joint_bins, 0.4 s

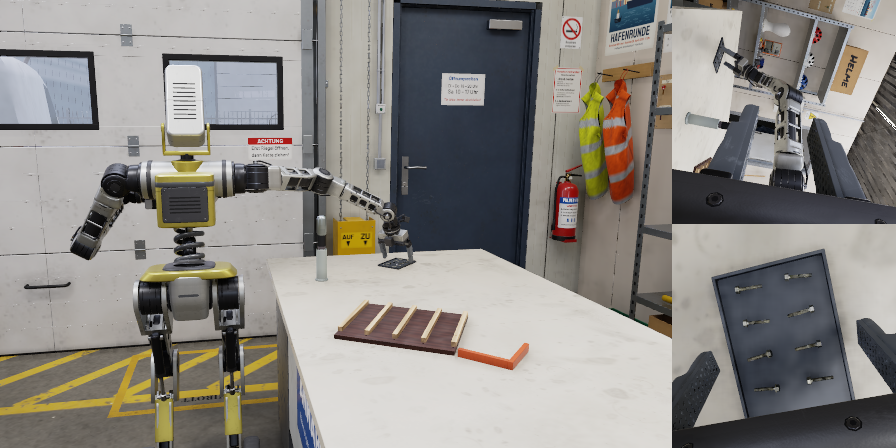R joints 84 53 125 52 -84 -53 113, 227 -788 791, 25 -28 -93, -73 -68 0, 110. L joints 22 29 -10 111 -65 71 36, 399 73 1044, 0 -100 0, 0 0 100, 40. Torso joints 380. Base. Camera -1803 -142 1301, 97 -19 -17, -19 -98 0

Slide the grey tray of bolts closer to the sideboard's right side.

115 130 140 119 130 131 129 254 128 128 128 128 128 128 128 93 128 128 128 128
